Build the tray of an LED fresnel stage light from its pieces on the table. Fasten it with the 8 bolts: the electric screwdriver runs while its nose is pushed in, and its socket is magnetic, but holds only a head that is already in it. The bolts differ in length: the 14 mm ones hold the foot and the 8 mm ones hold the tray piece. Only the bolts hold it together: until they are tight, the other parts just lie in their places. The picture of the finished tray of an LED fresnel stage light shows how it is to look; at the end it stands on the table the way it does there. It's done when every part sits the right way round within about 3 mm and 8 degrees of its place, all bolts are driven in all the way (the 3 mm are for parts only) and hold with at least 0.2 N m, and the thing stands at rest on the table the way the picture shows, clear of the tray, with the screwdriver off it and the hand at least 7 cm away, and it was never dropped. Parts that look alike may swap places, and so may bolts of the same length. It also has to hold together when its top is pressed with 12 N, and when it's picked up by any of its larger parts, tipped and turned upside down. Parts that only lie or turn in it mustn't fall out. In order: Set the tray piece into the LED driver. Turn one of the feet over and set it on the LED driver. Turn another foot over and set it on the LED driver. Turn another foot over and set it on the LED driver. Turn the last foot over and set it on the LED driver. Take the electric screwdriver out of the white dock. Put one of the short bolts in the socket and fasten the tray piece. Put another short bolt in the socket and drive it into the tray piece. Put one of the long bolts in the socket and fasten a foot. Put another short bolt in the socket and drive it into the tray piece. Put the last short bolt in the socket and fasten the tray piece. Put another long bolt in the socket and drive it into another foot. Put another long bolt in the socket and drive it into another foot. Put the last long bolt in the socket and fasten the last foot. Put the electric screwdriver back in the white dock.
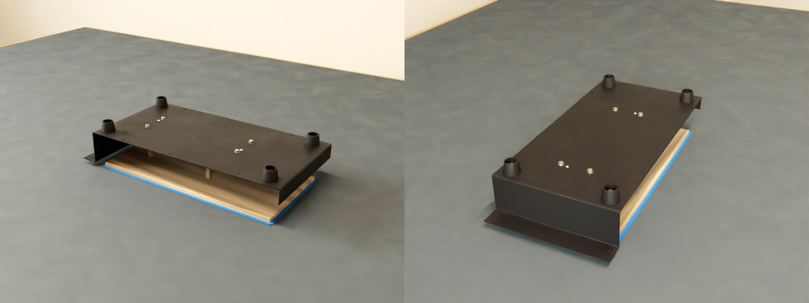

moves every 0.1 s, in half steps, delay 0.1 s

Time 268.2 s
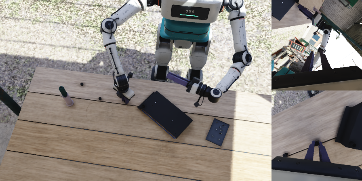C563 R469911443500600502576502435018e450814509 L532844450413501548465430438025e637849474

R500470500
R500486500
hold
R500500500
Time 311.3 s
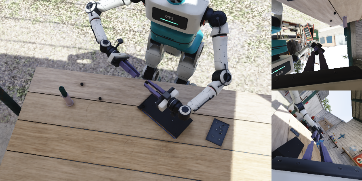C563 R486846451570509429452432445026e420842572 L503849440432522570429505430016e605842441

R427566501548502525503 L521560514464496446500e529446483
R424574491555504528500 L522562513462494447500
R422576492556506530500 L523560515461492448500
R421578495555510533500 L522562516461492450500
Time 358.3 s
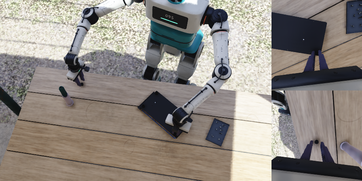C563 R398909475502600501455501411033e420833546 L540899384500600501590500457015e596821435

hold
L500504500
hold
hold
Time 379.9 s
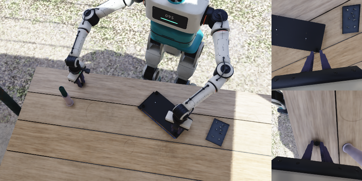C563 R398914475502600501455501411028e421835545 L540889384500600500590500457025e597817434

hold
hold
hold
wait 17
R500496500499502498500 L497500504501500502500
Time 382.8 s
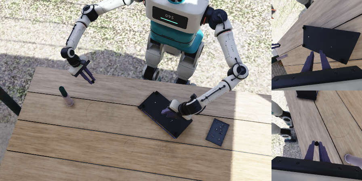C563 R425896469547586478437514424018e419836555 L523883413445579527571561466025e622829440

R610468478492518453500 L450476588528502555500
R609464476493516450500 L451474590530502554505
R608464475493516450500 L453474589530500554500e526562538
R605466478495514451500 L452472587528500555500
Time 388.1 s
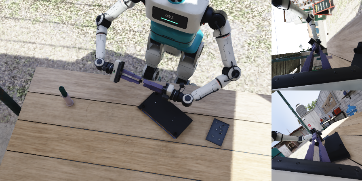C563 R493871455589498455470571436018e435863561 L497872452411500545500600501027e623862460

L491500504
L491500504
L491500504500500500503
L491500504
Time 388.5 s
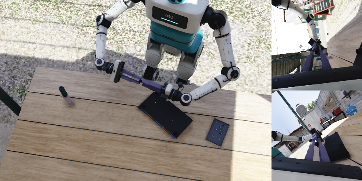C563 R493871455589498455470571436018e435863561 L496872453411500545500600501027e621863460

L491500504
L493500504500500500496
L495500503
L495500503
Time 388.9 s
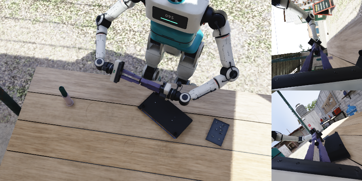C563 R493871455589498455470571436018e435863561 L494872454411500545500600501030e620863460

L497500504
L499500503
hold
L500500500500500500474
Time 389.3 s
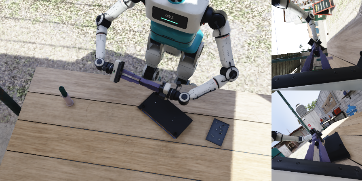C563 R493871455589498455470571436018e435863561 L493872455411500545500600501025e620863460

hold
hold
hold
hold
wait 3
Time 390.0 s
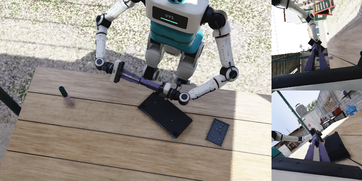C563 R493871455589498455470571436018e435863561 L493872455411500545500600501016e620863460

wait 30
R500498500500500500514
R500498500500500500508
hold
hold
hold
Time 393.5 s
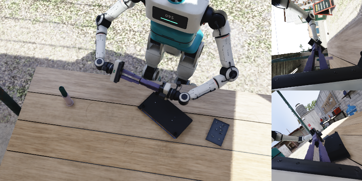C563 R493871455589498455470571437024e435862561 L493872455411500545500600501016e620863460

hold
R495502503 L502498499
R487502505e493494504 L506498495
R476500510 L510500493
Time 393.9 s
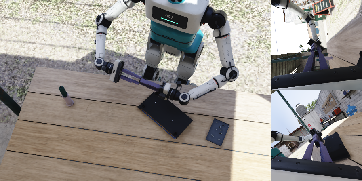C563 R492871456589498455470571436026e434862561 L494872454411500545500600501016e620863460

R469500513 L513500491
R453500517501502502504 L519500488501500497500
R428498521504508507500 L527504482498500492500
R408494513507516514500e465454542 L541506470496498479500
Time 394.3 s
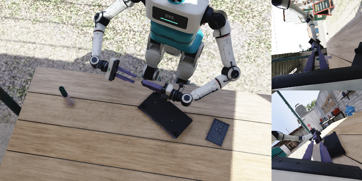C563 R483871459589500454468571437026e433860563 L497872452411502545502600501016e622863460

R401488498510526524500 L559510457494498461500
R401484490513532529503 L574514447492498448500
R396486490514534533500 L580518442492496444500
R392488490514536533503 L580518442492494444500e533412468
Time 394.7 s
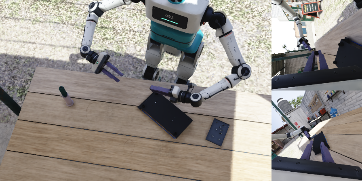C563 R459868458573523436440566455033e423845576 L513875441416536541537593496016e634845452

R390488490514536533500 L579518443489492443500
R391490492514536533503 L579518443489490443500
R392488494514536533500 L575520444489488443500
R390488495516534532503 L575522444487486444500
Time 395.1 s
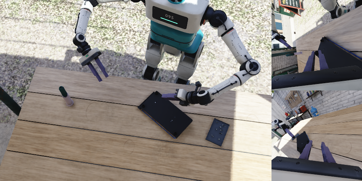C563 R435866456545546423416551482039e418830582 L530879428436570531573568494016e637830447

R387488494516534532500 L577522443486486445500
R386486492515536535503 L579520443485486447500
R387486494515536535500 L578520441482484446500
R386486495517536534503 L575524444480484447500
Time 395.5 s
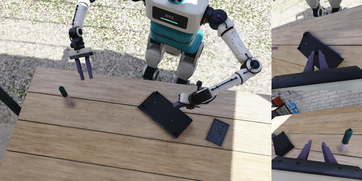C563 R410863455511562422405529510045e417824581 L547884416467593516594534498016e634823444

R386486497517536534500 L567526451479484450500e470478481
R398492493515532530503e494502461 L555534459481486458500
R411504484513526525500 L544546467487490469500
R436516476508518516500 L529552477493494481500
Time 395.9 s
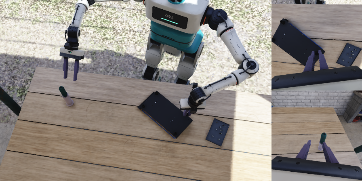C563 R390861453482569430406508532051e416824575 L559890407495600502600505505016e630821441

R464526473504508507500 L512550487
R485522479 L503536496
R495512489 L500516500498500501500
R501504497500500500504
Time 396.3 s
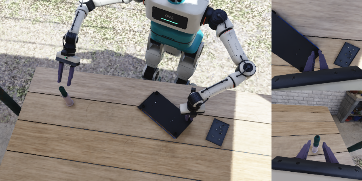C563 R382865448474569433407502537051e416827567 L561899405500600500600500507016e628824441

hold
hold
hold
R500500500500500500497
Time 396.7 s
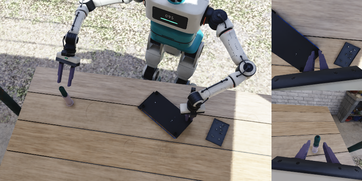C563 R382865448474570433407502537055e416828567 L561899405500600500600500507016e628824441

hold
hold
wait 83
L501504502
L499510503
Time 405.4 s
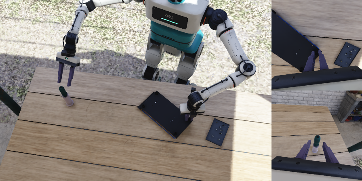C563 R382865448474570433407502537052e416828566 L561899405500600500600500507016e628824441

L499510503
L501506502
hold
L502502499
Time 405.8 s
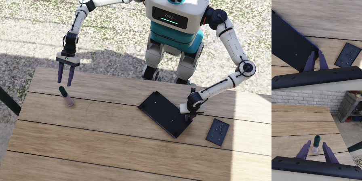C563 R382865448474570433407502537052e416828566 L561900405500600500600500507016e628825441

hold
hold
R500500500 L500502500
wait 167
L500502500500500500515
L500502500500500500509
hold
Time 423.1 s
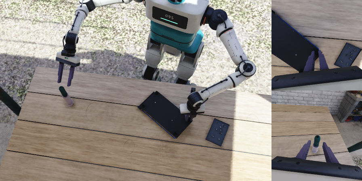C563 R382865448474570433407502537052e416828567 L561901405500600500600500507016e628825441

hold
hold
hold
hold
R496508493 L500482500
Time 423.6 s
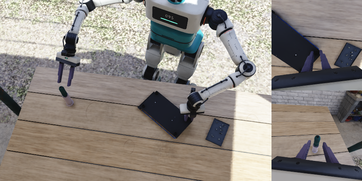C563 R382865448474570433407502537052e416828567 L561901405500600500600500507025e628825441

R489520483500500500503 L500458500
R486530471 L499448498
R484536463500500500495 L499452498
R484538463 L499470498
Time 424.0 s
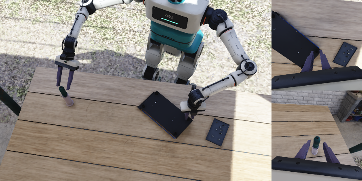C563 R380870444475570433407502537055e416830563 L561892405500600500600500507025e629822441

R487534466500500500491 L499486498
R488528472
R490520480
R495510489499502503500
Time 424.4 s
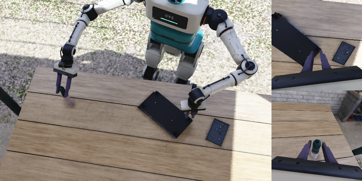C563 R377877437475570433407503537046e418834554 L561889405500600500600500507025e628821441

hold
hold
R500500500500500500460
R500500500500500500460
R500500500500500500460
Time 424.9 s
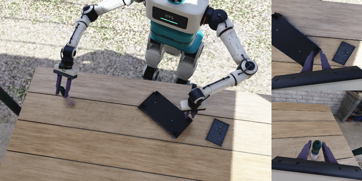C563 R377878436474570433407502538046e419834553 L561889405500600500600500507025e628821441

hold
R500500500500500500460
R498502501500500500490
R498500501500500500490
R498500501500500500490
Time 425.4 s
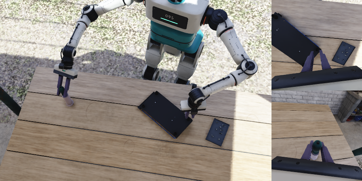C563 R377878436474569433407502538031e419834553 L561889405500600500600500507025e628821441

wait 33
R498498501
R499482503
R501460502
R503434501
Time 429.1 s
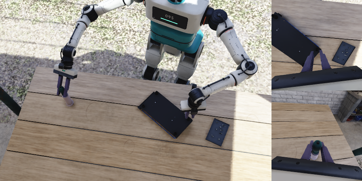C563 R377876436474570433408502538031e418833553 L561890405500600500600500507025e628821441

R504420498
R501416497
R499416498
R500422500e494466492
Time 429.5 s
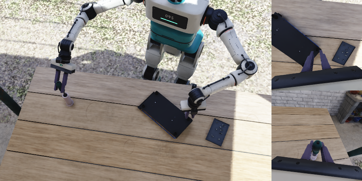C563 R377859436474570433407502538031e417827551 L561889405500600500600500507025e628821441

R501430502
R501442502
R501454497
R501474497
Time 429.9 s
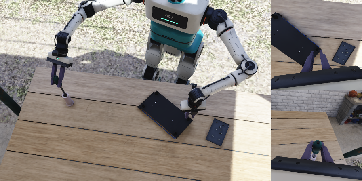C563 R377845437474569433407502538031e416822549 L561889405500600500600500507025e628821441

R500490500
hold
hold
hold
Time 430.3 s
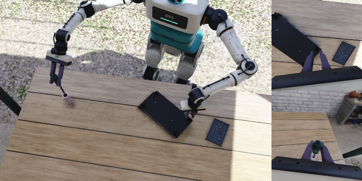C563 R377843436474569433407502538031e416822549 L561889405500600500600500507025e628821441

hold
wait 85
R511496508
R533492521
R554484536
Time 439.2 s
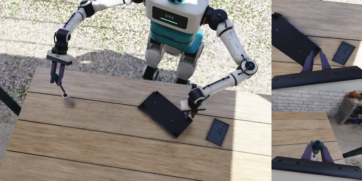C563 R380842438474569433407502538031e416822552 L561890405500600500600500507025e628821441

R570478545
R581476549
R585476553
R583476554
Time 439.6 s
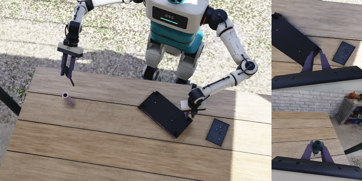C563 R397837449473569433407501538031e414821563 L561889405500600500600500507025e628821441

R579478550
R569482544
R553486534
R533492521
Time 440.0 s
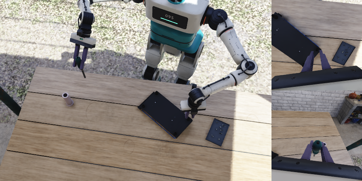C563 R410834458474569433407501538031e414819569 L561889405500600500600500507025e628821441

R516496510
hold
hold
hold
hold
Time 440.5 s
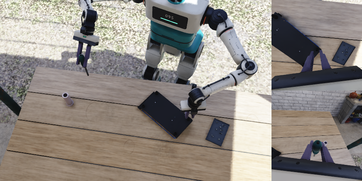C563 R413833459474569433407502538031e414818570 L561889405500600500600500507025e628821441

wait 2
B500500499
R497498504 L496500500 B500500495
R493498513500502500500 L488500499500502500500 B500500487
R485498523500504500500 L477500498500506500500 B500500479
R482500531500506500500 L469500500500506500500 B500500471
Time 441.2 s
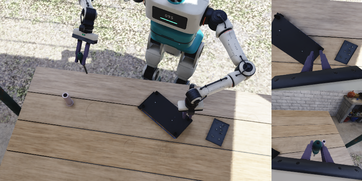C563 R410833465472569434409502541031e415818574 L556890404500600500600500504025e625821439

R482500536500508500500 L465500502500506500500 B500500464
R482498536500508500500 L465498502500508500500 B500500456
R484498535500506500500 L465498502500508500500e470494493 B500500449
R487498536500506500500e512478537 L466500504500506500500 B500500443
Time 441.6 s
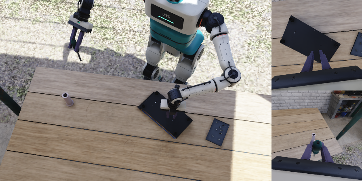C563 R397833490461569440417502556031e420815596 L531890406500600501599500486025e607822430

R490500534500506500500 L471500505498506501500 B500500438
R493498530500506500500 L476500505498506501500 B500500433
R496500527 L477500507500504500500 B500500429
R496498524500504500500 L479500508500504500500 B500500425
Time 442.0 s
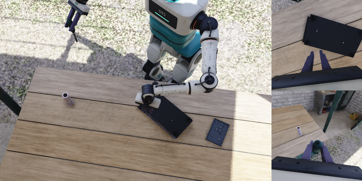C563 R387833533446569452435502576031e440811634 L493890416500600501592500460025e569821421

R498498523500504500500 L482498509 B500500422
R501498520500504500500 L487498509498504501500 B500500419
R501498515 L488500508 B500500418
R503500510502502499500 L493500504500502500500 B500500418
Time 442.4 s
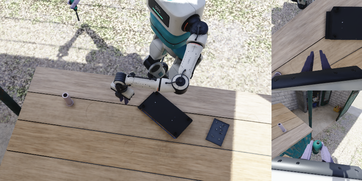C563 R388833578435569468458502591031e468809661 L459890437500600500578500437025e534821422

R504500507 L496500502 B500500418
R501498502 B500500418
B500500420
R497498495 L503500496 B500500423
